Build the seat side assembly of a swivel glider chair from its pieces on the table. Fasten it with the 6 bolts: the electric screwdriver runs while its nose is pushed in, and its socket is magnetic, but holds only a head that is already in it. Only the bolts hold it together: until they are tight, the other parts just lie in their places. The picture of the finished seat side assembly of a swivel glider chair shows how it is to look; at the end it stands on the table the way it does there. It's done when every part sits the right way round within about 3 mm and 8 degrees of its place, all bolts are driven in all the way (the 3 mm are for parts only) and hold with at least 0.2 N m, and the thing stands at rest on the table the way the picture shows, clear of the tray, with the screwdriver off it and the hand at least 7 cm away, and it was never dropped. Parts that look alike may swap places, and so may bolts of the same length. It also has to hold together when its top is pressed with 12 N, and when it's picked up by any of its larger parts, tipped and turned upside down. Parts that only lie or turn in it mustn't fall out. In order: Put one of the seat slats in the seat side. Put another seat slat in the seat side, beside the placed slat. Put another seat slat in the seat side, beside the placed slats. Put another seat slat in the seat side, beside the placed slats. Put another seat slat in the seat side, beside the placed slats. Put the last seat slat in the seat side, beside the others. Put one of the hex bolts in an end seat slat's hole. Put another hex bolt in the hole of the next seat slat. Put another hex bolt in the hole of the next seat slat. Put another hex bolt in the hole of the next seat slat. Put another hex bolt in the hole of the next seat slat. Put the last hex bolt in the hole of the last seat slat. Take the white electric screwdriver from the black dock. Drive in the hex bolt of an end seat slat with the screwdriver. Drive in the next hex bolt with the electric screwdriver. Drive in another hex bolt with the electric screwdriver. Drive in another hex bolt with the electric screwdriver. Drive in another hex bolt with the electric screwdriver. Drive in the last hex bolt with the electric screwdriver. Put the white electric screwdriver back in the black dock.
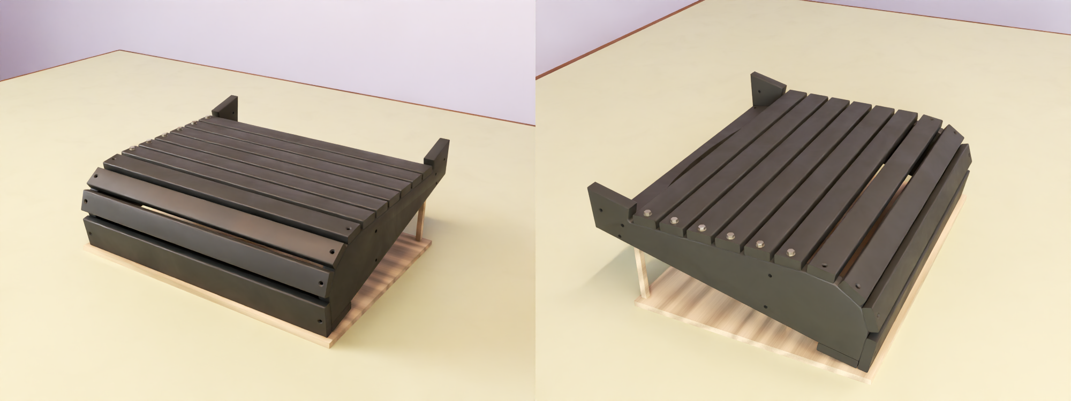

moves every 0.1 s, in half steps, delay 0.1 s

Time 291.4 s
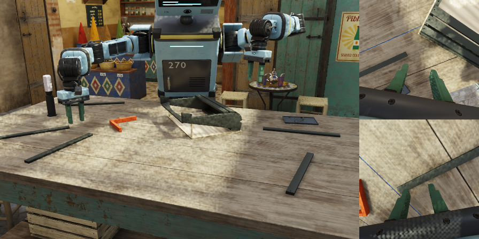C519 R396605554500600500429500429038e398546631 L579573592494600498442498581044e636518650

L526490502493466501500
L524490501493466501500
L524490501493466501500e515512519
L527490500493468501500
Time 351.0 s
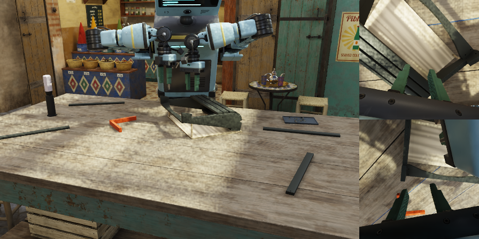C519 R481579618501599490564492423044e405531627 L510587616500600495424504565037e589518620

R461496489499536497500 L419524522506518501500
R467492490496530498500 L438512516504514502500
R485496494498516499500 L471506508
hold
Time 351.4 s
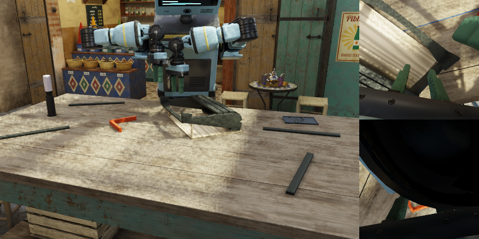C519 R473578616500599488543489410044e398530632 L495591620500600498433501574037e572521617

R503500499
R500500500
hold
hold
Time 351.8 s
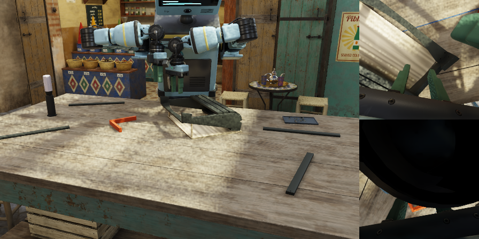C519 R474578615500599489543490410044e397530632 L495591619500600498433501574037e571522617

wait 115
R498500499500502500500 L497500501
R494498499498504499500 L495502502
R484498496498508499500 L489502503503502499500
R473496491499512497500 L482502504503506499500
